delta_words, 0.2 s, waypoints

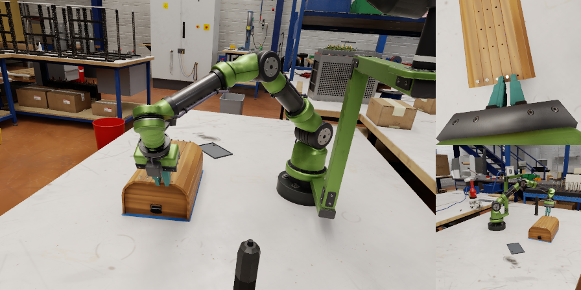R -119 367 658, 4 88 48, 100 0 -7, 13. Camera 493, 2 37 93, 100 -7 0

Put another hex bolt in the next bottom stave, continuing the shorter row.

R left 1 up 8 near 3 cw 1 open 8
